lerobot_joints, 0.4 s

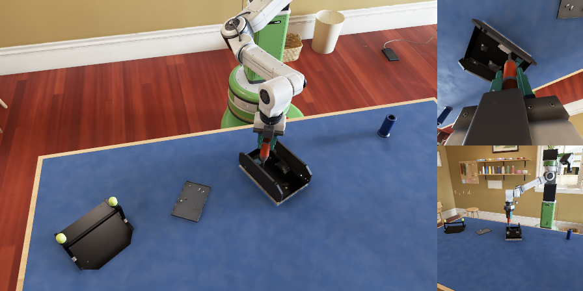R joints 72 64 -86 95 64 -96 42, 813 -284 939, 0 -1 -100, -36 -93 1, 30. Torso joints 505. Base. Camera 1539 -594 1819, -64 13 -75, 20 98 0
{"j1.pos": 71.8, "j2.pos": 64.2, "j3.pos": -86.0, "j4.pos": 94.7, "j5.pos": 64.0, "j6.pos": -95.7, "j7.pos": 41.8, "grip.pos": 32, "t1.pos": 505.1, "forward.pos": 0.0, "left.pos": 0.0, "turn_left.pos": 0.0}

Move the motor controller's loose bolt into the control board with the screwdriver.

{"j1.pos": 71.7, "j2.pos": 64.2, "j3.pos": -86.1, "j4.pos": 94.6, "j5.pos": 64.0, "j6.pos": -95.7, "j7.pos": 41.8, "grip.pos": 0, "t1.pos": 505.1, "forward.pos": 0.0, "left.pos": 0.0, "turn_left.pos": 0.0}
